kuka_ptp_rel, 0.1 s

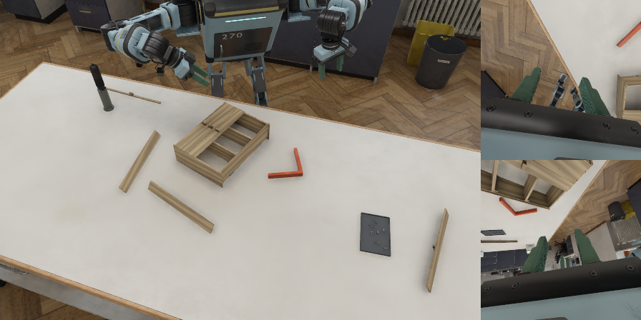R joints 128 58 -79 95 130 -78 129, 520 -216 302, 0 71 -71, -100 0 0, 44. L joints 146 30 -102 76 106 -106 -119, 570 237 296, -6 18 -98, 29 -94 -19, 63. Torso joints 359. Base. Camera 1622 -280 1107, -65 11 -75, 19 98 -2

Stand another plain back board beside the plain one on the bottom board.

R: PTP_REL {A1 0.03, A2 -0.03, A3 -0.01, A4 0.05, A5 -0.03, A6 0.03, A7 0.08}
L: PTP_REL {A1 0.01, A2 0.08, A3 0.00, A4 0.06, A5 -0.01, A6 0.01, A7 -0.02}
SET_base({forward 0.0, left -5.7, turn_left -1.54})
